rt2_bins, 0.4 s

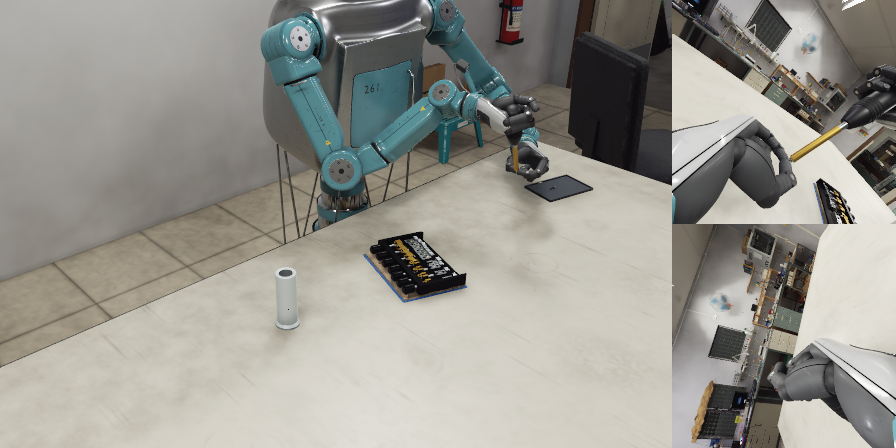R 572 34 316, 73 62 27, 67 -61 -41, 0, tips 36 63 103, 20 35 72, 6 33 71. L 499 77 127, 7 -99 -14, -100 -8 5, 0, tips 18 -41 105, 19 -53 107, 7 -46 62. Base. Camera 1350 -1232 823, -65 58 -48, 67 75 0

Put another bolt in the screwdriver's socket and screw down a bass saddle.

0 128 128 128 128 128 128 255 128 128 128 128 128 128 128 128 128 127 129 128 144 139 132 255 128 128 128 128 128 128 128 128 128 128 128 128
